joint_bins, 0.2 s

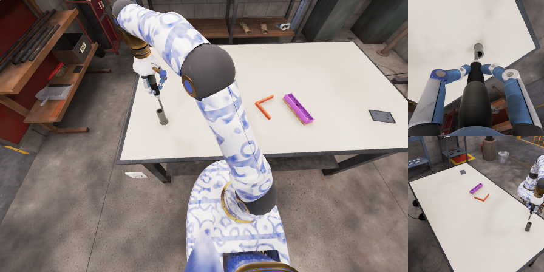R joints -37 33 1 66 -1 81 -70, 491 330 251, 1 0 -100, -31 95 0, 23, tips 0 -19 146, 17 9 146, -17 11 147. Torso joints 454. Base. Camera 5 149 700, 48 -2 -88, -5 -100 0

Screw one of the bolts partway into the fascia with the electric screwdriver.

128 128 128 127 128 128 128 14 128 128 128 128 128 128 128 128 128 128 128 107 128
